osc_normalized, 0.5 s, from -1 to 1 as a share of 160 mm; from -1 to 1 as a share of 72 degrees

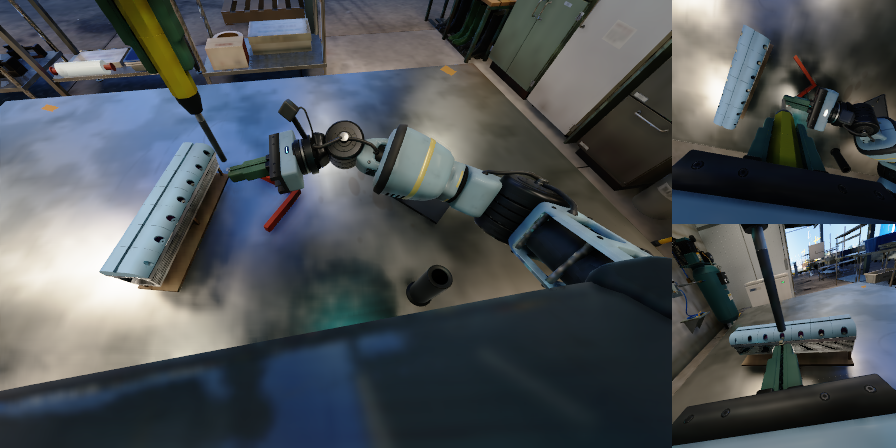R 534 122 898, 0 99 -17, 100 0 0, 2. L 543 135 1085, -1 -1 -100, 0 -100 1, 30. Base. Camera 208 -12 1209, 51 -9 -85, -17 -99 0

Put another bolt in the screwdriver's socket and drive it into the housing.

[0.000, 0.000, 0.000, 0.000, 0.000, 0.000, 1.00, -0.030, 0.000, -0.099, 0.000, 0.000, 0.000, 0.99, 0.000, 0.000, 0.000]
